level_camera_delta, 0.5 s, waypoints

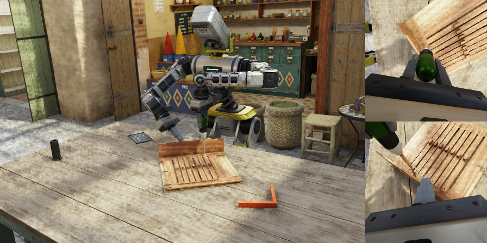R -46 575 1541, 57 70 -43, -60 0 -80, 0. L 62 505 1527, 0 100 -1, -61 -1 -80, 36. Base. Camera 677, -2 30 95, 100 6 0

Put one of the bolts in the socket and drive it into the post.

R500502500501500500500 L500507499500500500490 B500500500
